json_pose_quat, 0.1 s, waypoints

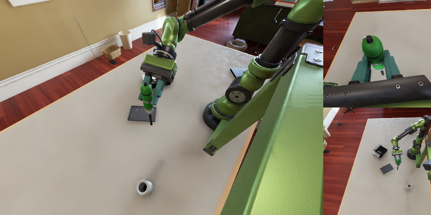R 203 299 274, -22 79 -57, 96 27 0, 31. Camera 28 444 537, 38 -45 -81, -76 -65 0
{"arm": {"position": [0.203, 0.299, 0.274], "rotation": [0.369, -0.534, -0.706, -0.283], "gripper": 0.031}}

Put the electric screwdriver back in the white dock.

{"arm": {"position": [0.176, 0.338, 0.281], "rotation": [0.378, -0.511, -0.722, -0.274], "gripper": 0.000}}
